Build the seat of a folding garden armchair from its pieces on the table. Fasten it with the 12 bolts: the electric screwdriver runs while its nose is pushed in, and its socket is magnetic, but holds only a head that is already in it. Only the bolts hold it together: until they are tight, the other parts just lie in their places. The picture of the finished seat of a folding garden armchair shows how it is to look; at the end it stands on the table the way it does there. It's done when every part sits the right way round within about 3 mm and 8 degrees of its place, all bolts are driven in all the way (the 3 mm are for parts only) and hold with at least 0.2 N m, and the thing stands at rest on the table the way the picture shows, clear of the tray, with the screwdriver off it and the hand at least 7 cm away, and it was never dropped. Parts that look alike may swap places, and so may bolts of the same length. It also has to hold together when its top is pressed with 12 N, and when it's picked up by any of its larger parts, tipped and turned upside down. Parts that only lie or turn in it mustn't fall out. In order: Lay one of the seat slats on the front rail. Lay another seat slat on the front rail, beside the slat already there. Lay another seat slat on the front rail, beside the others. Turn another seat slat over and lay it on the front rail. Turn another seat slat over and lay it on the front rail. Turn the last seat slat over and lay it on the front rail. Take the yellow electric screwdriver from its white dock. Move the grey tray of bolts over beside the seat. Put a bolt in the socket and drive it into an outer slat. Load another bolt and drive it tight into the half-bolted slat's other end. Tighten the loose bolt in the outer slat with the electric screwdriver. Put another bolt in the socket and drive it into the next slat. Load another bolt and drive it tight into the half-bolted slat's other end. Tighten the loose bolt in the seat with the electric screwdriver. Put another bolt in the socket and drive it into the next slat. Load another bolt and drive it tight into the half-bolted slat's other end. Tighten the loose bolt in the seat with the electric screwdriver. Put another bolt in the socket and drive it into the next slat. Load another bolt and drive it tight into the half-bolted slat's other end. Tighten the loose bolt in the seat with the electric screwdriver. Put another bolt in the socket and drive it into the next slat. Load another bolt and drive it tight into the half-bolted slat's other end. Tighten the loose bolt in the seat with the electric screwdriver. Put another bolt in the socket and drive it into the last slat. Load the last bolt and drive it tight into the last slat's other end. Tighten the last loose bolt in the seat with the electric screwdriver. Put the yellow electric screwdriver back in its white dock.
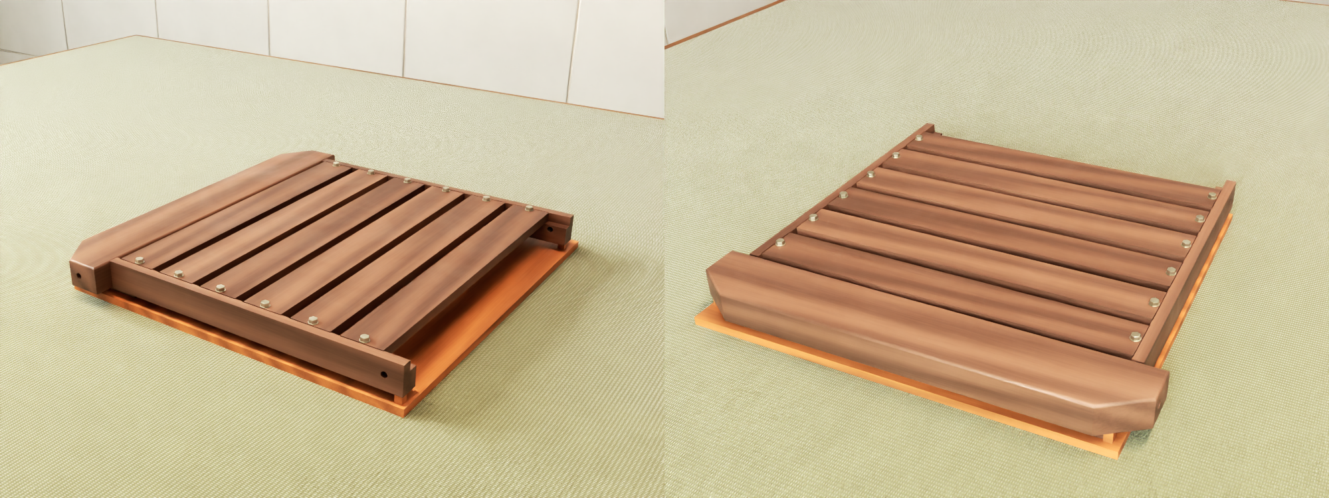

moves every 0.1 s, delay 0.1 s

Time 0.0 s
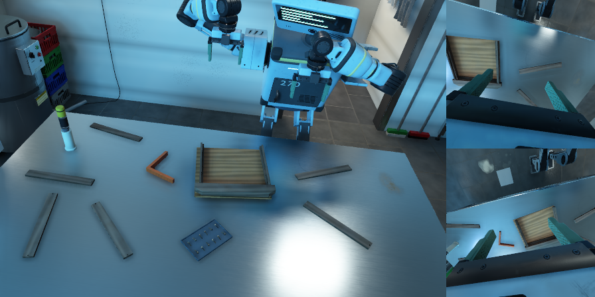C539 R513644566500600500599500490110e473615626 L594658527500600500599500489110e665633528

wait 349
L502502497501499500460
L508507492503497501460e512498500
L516514485506493501460e523496500
L525520477509489502466e532496501
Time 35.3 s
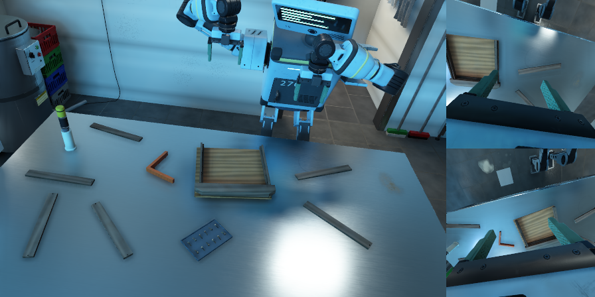C539 R513644566501600500599499490110e473615626 L597661524499600504600501494076e670632528

L529525474512486504500e536503501
L528528475515484506500
L517522481517483510500
L499512491519482516500
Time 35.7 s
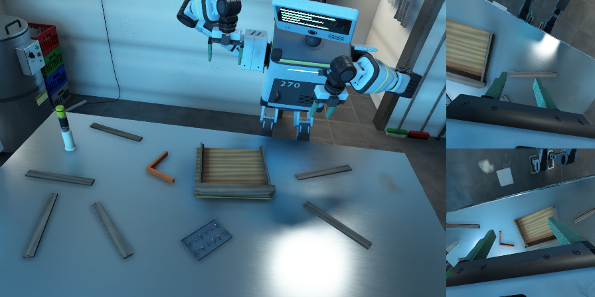C539 R513644566500600500599500490110e473616626 L607672514487596524598509518056e684638527

L484502498520481521500
L476495501520481522500
L475491500520481522500
L477486497520480522500
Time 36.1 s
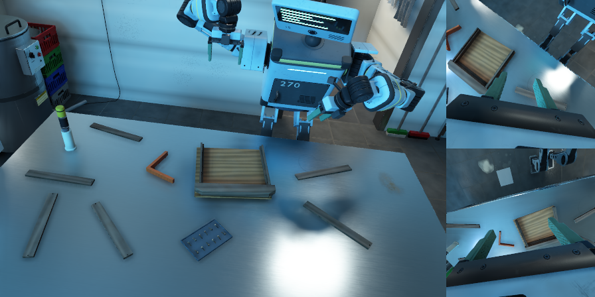C539 R513644566500600500599500490110e473616626 L598670513450576542583527549056e690651527

L481483493521480521500
L484480489522480520500
L487479485523480519500
L491478482523480517500
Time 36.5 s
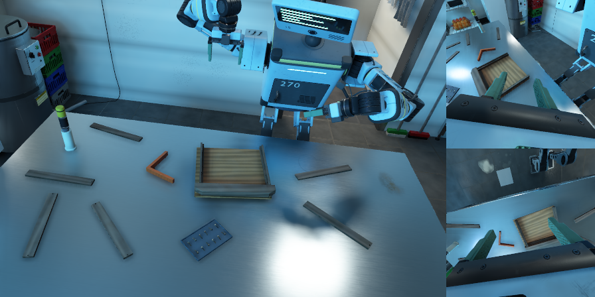C539 R513644566500600500599500490110e473616626 L591662509420543541555526579056e695662528

L496479478524480517500
L500480475524480517500
L504482472525480516500
L507483469526480515500
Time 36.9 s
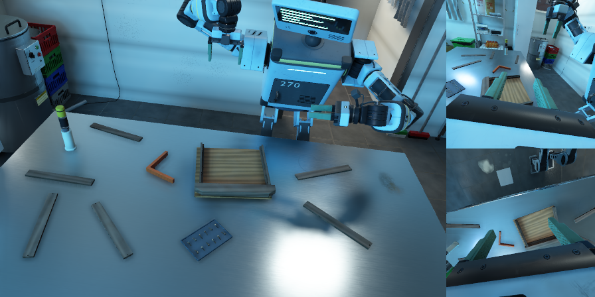C539 R513644566500600500599500490110e473616626 L591653498403509524525502597056e700672532

L511486466526481514500
L514490466526481514500
L518495465527481513500
L521500465528482513500
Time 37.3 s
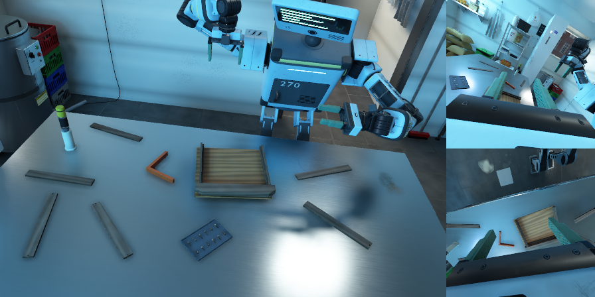C539 R513644566500600500599500490110e473616626 L597649483401486495500466594056e706679536

L523504465528482513500
L526509465528482512500
L528514467528482511500
L529520470528482511500
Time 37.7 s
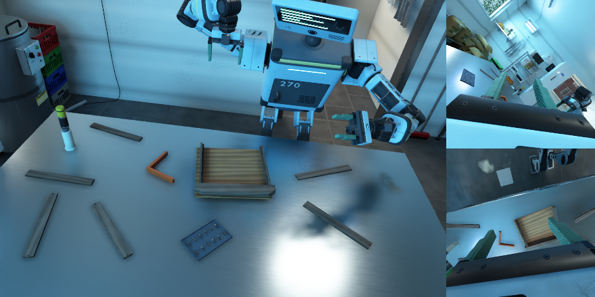C539 R513644566500600500599500490110e473616626 L608652468410479462487429570056e712681540

L530525474529483510500
L531530478530483510500
L532535482530483509500e517487510
L532541486530483508500
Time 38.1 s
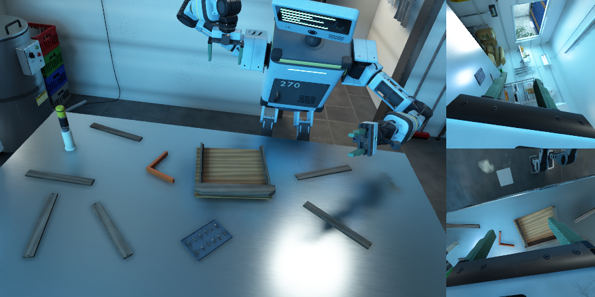C539 R513644566500600500599500490110e473615626 L621665458426490434487405529056e720677544

L531545492530483507500
L531548498530483506500
L531548505530484505500
L531552511531484504500e513486508
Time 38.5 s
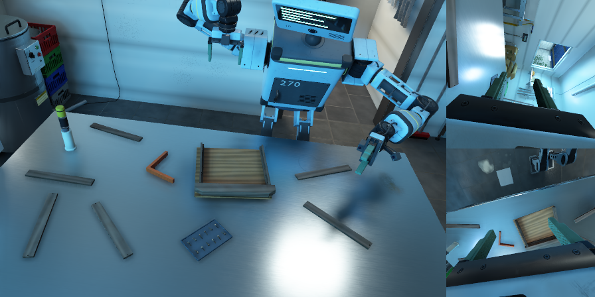C539 R513644566501600500599499490110e473615626 L634685457444518419495402482056e726673548

L529552518532484504500
L526551524532484503500
L523548531532485501500
L519545536532486500500
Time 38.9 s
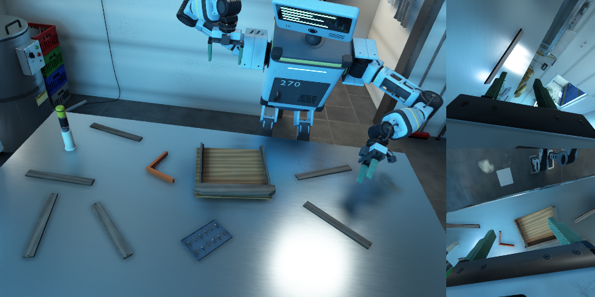C539 R513644566500600500599500490110e473615626 L646707467462554425508421439056e731669551

L516540542532486499500e502492500
L513534549533486497500
L512528555533488494500
L513523559532489492500
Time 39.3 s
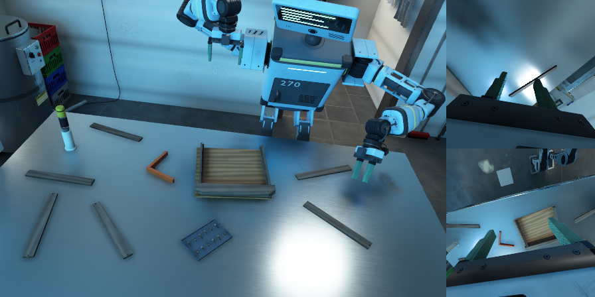C539 R513644566500600500599500490110e473615626 L653722487478585452521456412056e731666551

L514517561530490491500e498494497
L514511560529492490500
L513508553525494490500
L510505540519496492500
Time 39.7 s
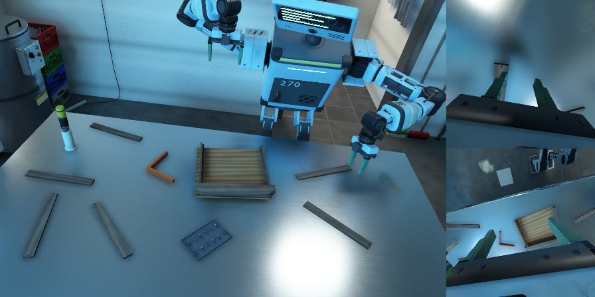C539 R513644566500600500599500490110e473615626 L659728513495599489529491405056e731665550

L506503526512498495500
L502501511
hold
hold
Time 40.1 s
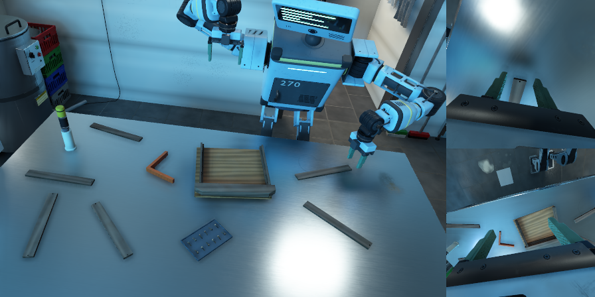C539 R513644566500600500599500490110e473615626 L661729519500600500530500405056e731665550

hold
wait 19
L500500500500500500492
L495501498
L487503496
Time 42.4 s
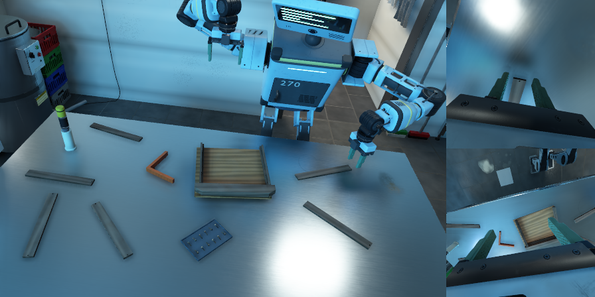C539 R513644566500600500599500490110e473615626 L660729519500600499530499405048e730665550

L479505493e482502484
L473507490
L471507490
L474507492501500500500
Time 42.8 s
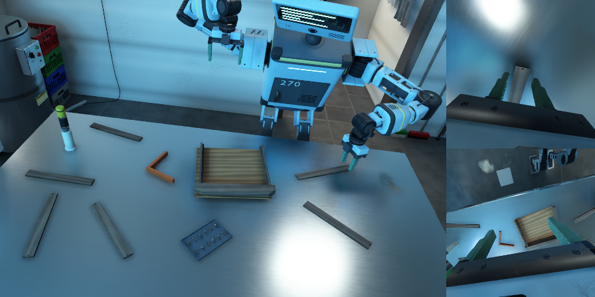C539 R513644566500600500599500489110e473615626 L649732516500600500530500405048e721667542

L481506494
L487506496
L492506497
L494505498
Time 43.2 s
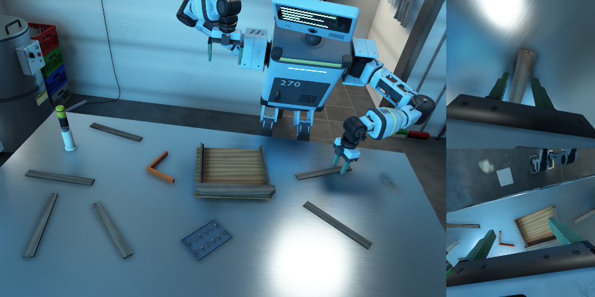C539 R513644566500600500599500490110e473615626 L643734514500600500530500405048e715669539

L497503498
L498502499
hold
hold
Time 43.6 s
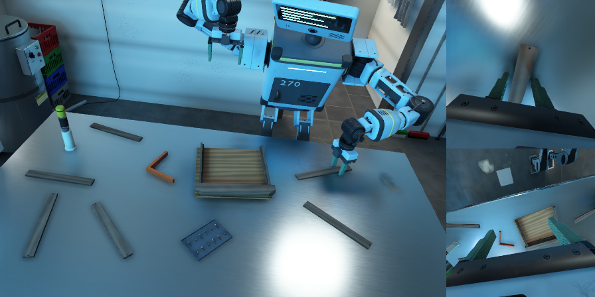C539 R513644566500600500599500490110e473615626 L642735513500600500530500405048e714670538

L500500500500500500467
hold
hold
hold
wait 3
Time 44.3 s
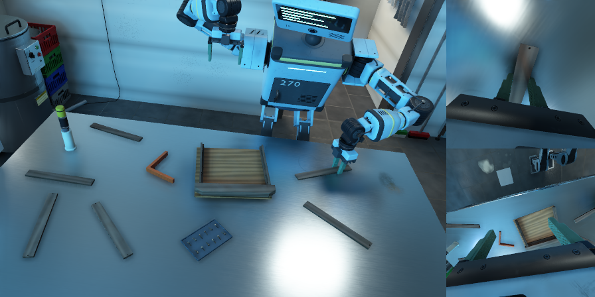C539 R513644566500600500599500490110e473615626 L642735513500600500530500405030e714670538

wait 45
L500494500
L500485500
L498476498e501486497
L495470495
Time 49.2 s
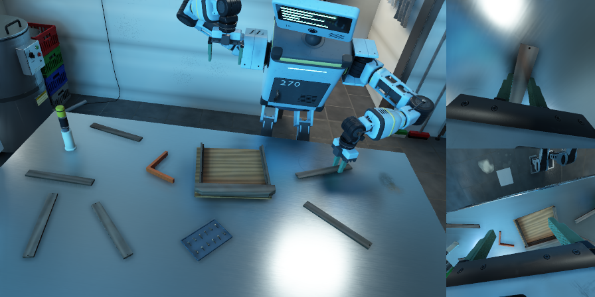C539 R513644566500600500599500489110e473615626 L642730513500600500530500405030e714667538

L487469488500501500500
L477472478
L468481471
L463489466
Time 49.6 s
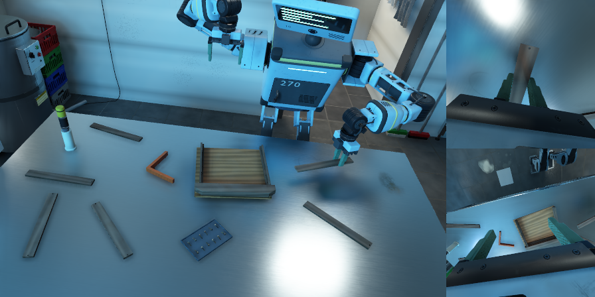C539 R513644566500600500599500490110e473615626 L635719506500600500529500404030e705662532

L461495466
L461497467499501501500e454496487
L467499473
L475500479
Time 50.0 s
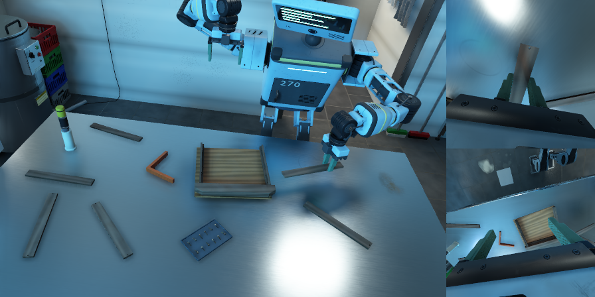C539 R513643566500600500599500490110e473615627 L618717493499600501529501404030e685661526

L485501488
L494500495
hold
hold
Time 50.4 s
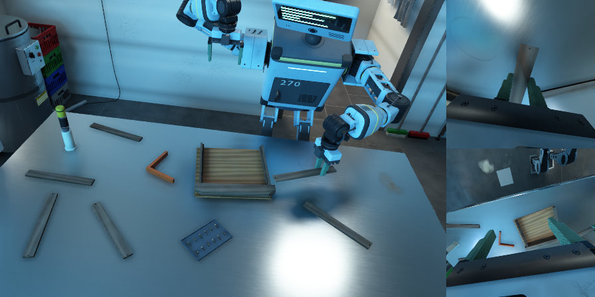C539 R513644566500600500599500490110e473615626 L613717488499600500529500404030e680661526

hold
hold
B501499498
B503494493
B506487485
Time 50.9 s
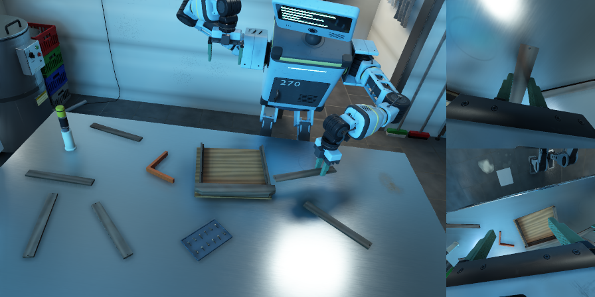C539 R512643566500600500599500489110e472615627 L612717488499600500528500404030e679661525

B510479476
B513473469
B515469464
B516467461
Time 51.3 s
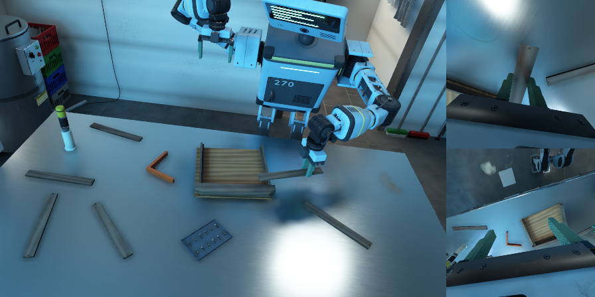C539 R495644571500600500598500480110e461615636 L587717485499600500519501402030e658661516

B516466460
B515466462
B514469465
B512474469
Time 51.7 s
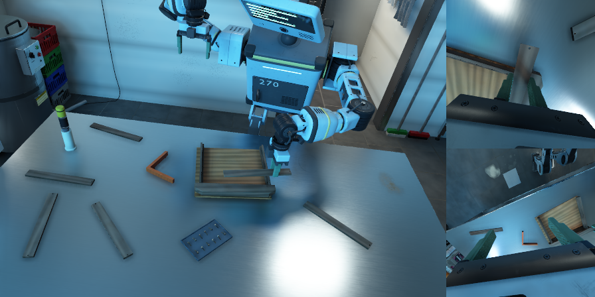C539 R475644579501600500595499470110e447615648 L559717484499600500509501400030e629661506

B510480475
B507486484
B503494493
hold
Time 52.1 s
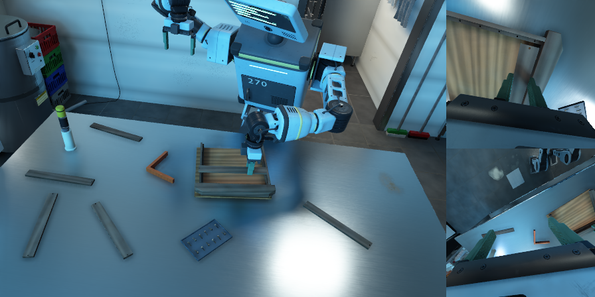C539 R464644585501600500593499464110e441615654 L540717485499600500503500400030e615661503

L502499500
hold
hold
hold
